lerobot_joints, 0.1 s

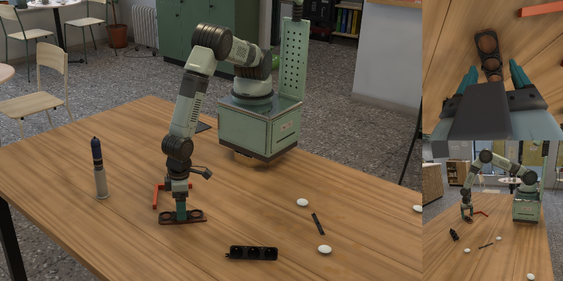R joints -17 59 -6 96 12 26 44, 491 81 39, 0 0 -100, -66 -75 0, 72. Camera 1294 986 883, -65 -62 -45, -69 73 -1
{"j1.pos": -17.2, "j2.pos": 58.7, "j3.pos": -6.1, "j4.pos": 96.2, "j5.pos": 11.7, "j6.pos": 25.9, "j7.pos": 44.3, "grip.pos": 77}

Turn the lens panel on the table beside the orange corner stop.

{"j1.pos": -17.0, "j2.pos": 60.9, "j3.pos": -5.8, "j4.pos": 94.9, "j5.pos": 11.8, "j6.pos": 24.8, "j7.pos": 44.0, "grip.pos": 77}
